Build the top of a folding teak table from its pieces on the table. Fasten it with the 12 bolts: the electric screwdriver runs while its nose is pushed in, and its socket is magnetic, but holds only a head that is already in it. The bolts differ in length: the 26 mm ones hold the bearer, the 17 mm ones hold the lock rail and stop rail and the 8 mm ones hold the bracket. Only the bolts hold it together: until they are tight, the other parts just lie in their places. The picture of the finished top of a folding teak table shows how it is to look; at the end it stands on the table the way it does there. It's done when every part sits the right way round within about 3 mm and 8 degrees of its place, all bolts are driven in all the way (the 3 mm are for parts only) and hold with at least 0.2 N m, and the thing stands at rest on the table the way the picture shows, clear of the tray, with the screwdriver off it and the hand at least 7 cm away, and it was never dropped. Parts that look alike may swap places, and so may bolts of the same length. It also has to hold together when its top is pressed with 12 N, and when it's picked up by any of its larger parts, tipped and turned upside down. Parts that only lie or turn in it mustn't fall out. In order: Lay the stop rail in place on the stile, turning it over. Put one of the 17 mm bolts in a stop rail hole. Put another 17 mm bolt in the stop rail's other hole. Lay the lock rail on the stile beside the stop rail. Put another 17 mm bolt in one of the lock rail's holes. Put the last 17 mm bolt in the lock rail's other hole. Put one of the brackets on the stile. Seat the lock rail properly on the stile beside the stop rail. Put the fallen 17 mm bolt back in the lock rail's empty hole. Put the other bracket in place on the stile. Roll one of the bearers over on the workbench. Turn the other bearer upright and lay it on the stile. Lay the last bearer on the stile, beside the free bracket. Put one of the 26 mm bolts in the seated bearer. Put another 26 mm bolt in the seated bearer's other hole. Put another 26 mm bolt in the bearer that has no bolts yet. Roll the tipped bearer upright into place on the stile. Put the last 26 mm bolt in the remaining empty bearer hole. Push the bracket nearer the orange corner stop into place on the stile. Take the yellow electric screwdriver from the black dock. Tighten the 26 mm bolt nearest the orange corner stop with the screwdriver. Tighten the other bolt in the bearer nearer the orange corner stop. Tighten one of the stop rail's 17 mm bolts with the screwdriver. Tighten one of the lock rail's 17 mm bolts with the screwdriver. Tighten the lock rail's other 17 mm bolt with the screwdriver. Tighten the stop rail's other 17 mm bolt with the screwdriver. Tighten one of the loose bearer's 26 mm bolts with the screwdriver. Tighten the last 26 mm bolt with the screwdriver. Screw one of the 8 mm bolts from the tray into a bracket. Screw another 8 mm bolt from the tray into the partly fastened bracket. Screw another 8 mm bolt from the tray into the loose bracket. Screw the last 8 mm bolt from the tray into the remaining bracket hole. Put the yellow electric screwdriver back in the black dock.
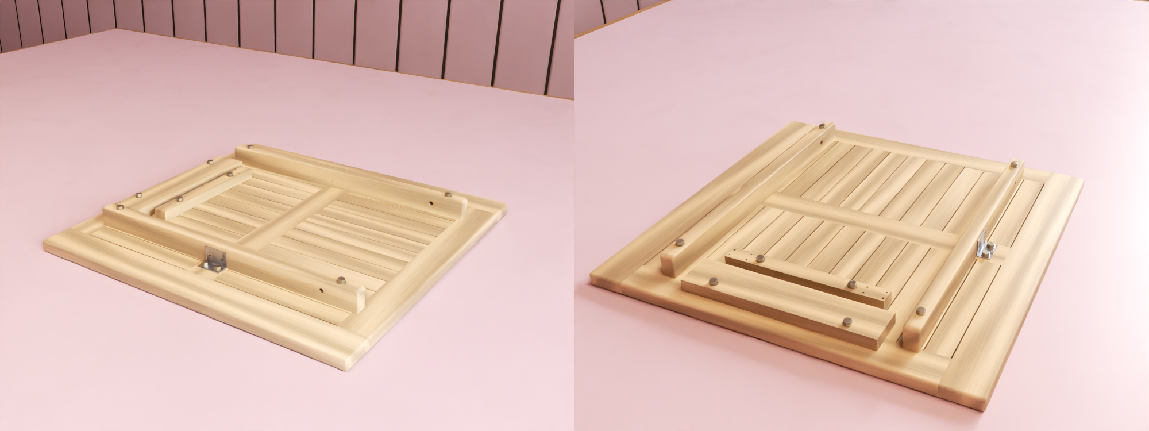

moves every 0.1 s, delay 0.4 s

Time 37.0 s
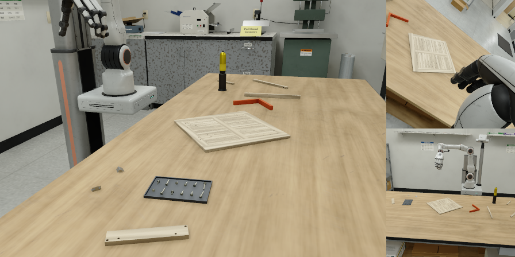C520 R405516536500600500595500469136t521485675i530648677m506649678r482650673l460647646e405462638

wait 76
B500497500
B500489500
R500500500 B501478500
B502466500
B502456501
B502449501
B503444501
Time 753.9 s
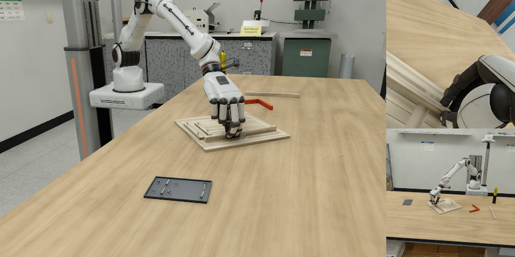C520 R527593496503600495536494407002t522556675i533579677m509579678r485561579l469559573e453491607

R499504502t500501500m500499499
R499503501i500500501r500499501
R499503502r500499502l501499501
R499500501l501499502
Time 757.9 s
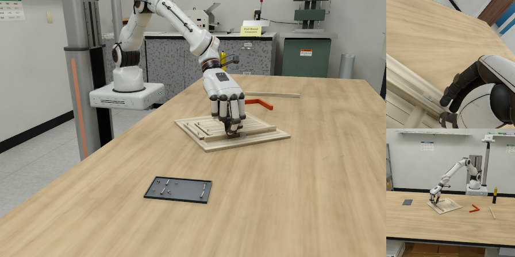C520 R526591497503600495537495407014t522549676i534585678m509585678r486558587l469556579e452490607

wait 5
R499498501
R499494501
R499489501
R500485501
R500482501
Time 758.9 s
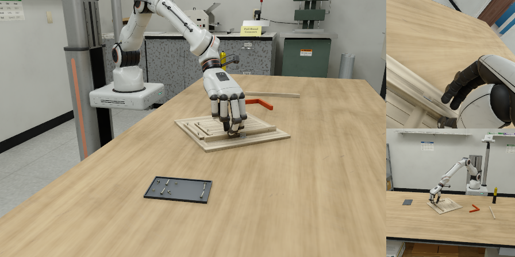C520 R527590497503600495537494407024t521544677i534589678m509589678r486557594l470555584e452490607

R500476501
R499474501
R499482501
R499493501
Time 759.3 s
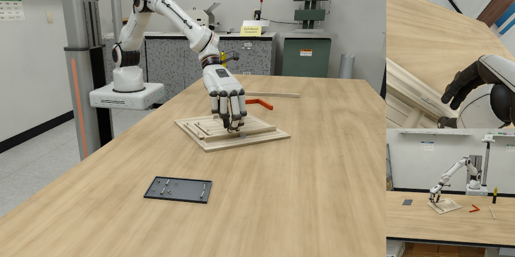C520 R526587497503600495537494407024t521544677i534589678m509589678r486557594l470555584e452489608

hold
hold
hold
hold
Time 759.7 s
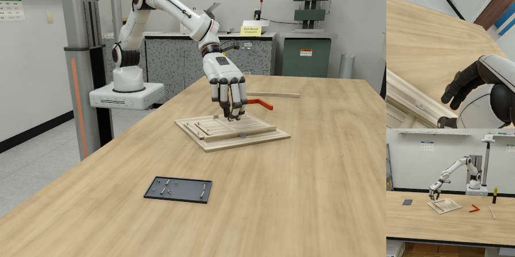C520 R527578497504600495537494407024t521544677i534589678m509589678r486557594l470555584e450487610

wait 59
R501499502t500498500i500502500m500502499
R503499507500501500500
R505499515500502500500m500502500
R509498524499503500500
R513499532499504500500
R517499540500504501500
R518500545501505501500
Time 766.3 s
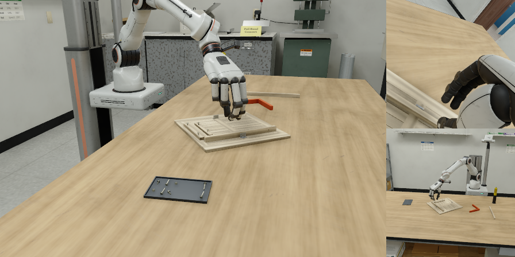C520 R527578498503600496537495407027t521543677i534591678m509590677r486557594l470555584e451487611

R519500547501506501500
R519500546500506501500
R519500546500505500500
R519501546501505500500
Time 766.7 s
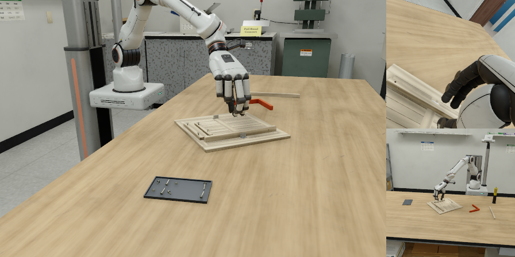C520 R533578510503600494532494405028t521542677i534591678m509591678r486557594l470555584e452482618

R519500546501505501500
R519500546501505501500
R519501546501506501500
R519501545501506501500
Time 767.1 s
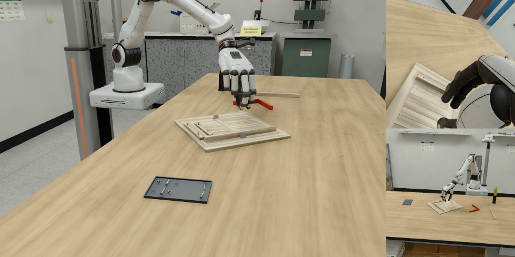C520 R541578530503600494523493403028t521542677i534591678m509591678r486557594l470555584e454478628

R519500545501505501500
R519500546501505500500
R520500546501505500500
R520501545501505501500
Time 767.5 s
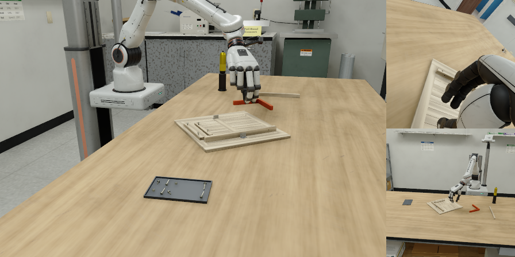C520 R550579550502600493514493401028t521542677i534591678m509591678r486557594l470555584e457477636

R519502544502506501500
R519502546502506500500
R519501546501505500500
R519500546501505501500
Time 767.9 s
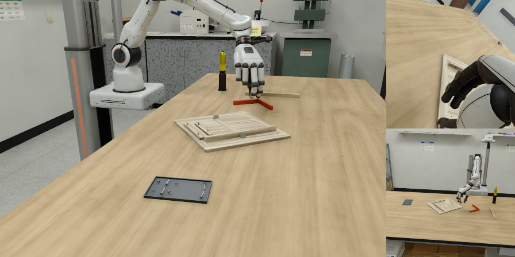C520 R559579570502600493506493400028t521542677i534591678m509591678r486557594l470555584e462477642

R520500546501505501500
R519501545501505500500
R519501545501505500500
R520500545501506500500
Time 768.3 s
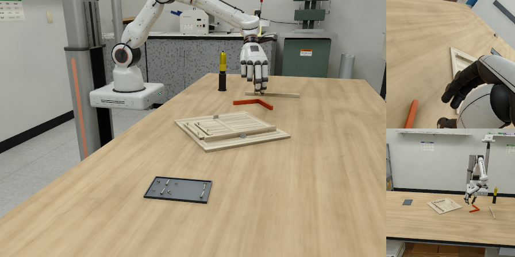C520 R568580589501600493497494400028t521542677i534591678m509591678r486557594l470555584e468481649

R520500545501506501500
R519501545501505501500
R519501544501505500500
R518501543501505500500
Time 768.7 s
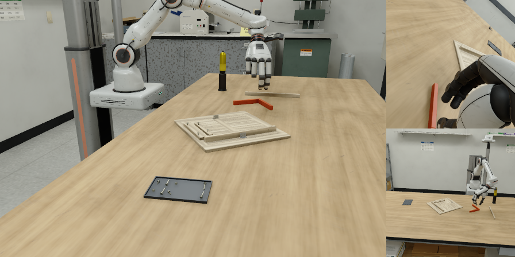C520 R576580609500600493489494401028t521542677i534591678m509591678r486557594l470555584e476487656

R516501538501504500500
R512501530501503500500
R508500521501502500500
R505500513501501500500
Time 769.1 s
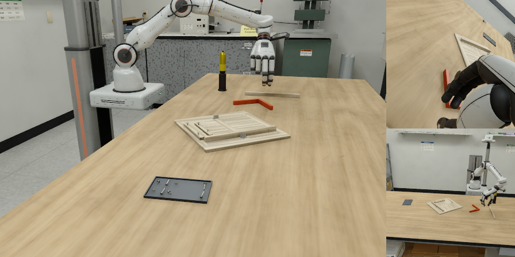C520 R585580629499600493480493402028t521542677i534591678m509591678r486557594l470555584e486497663

R502500505
hold
R499499499
hold
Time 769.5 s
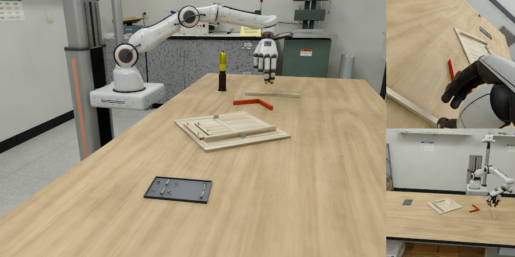C520 R591581643499600493474493404028t521542677i534591678m509591678r486557594l470555584e493509669

hold
hold
hold
hold
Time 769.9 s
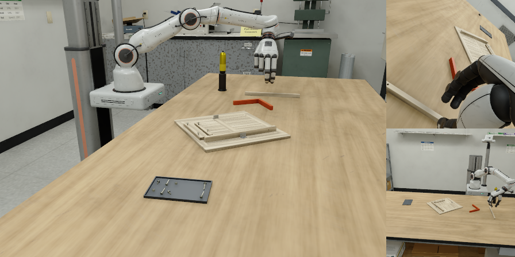C520 R592581645499600494474494404028t521542677i534591678m509591678r486557594l470555584e494510670

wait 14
R498500500
R492507499
R486515497500501500500
R483519497
R483519497501501499500
R487516498
R494513499
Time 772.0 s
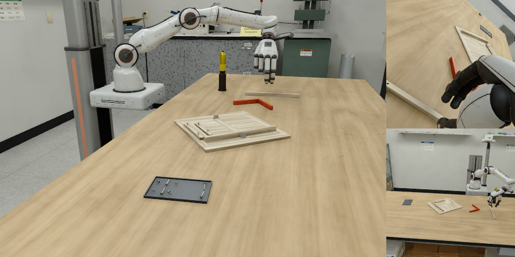C520 R591582645499600494474494404028t521542677i534591678m509591678r486557594l470555584e493509670

R498512500
R499511499
R499506499
hold
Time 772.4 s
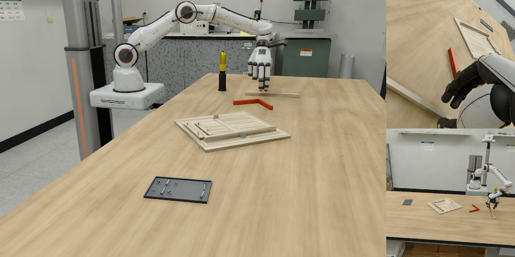C520 R585591644500600495473495404028t521542677i534591678m509591678r486557594l470555584e489502669

hold
hold
hold
hold
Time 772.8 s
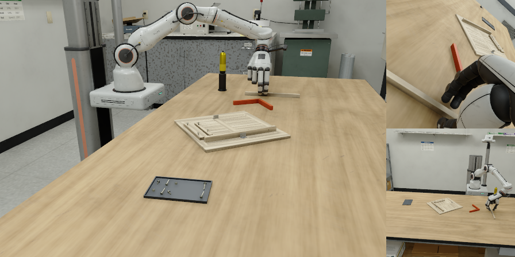C520 R585596644499600495473495404028t521542677i534591678m509591678r486557594l470555584e490504669

R499500499
R498501499
R498501499
R499501500
R499502500
R499502499
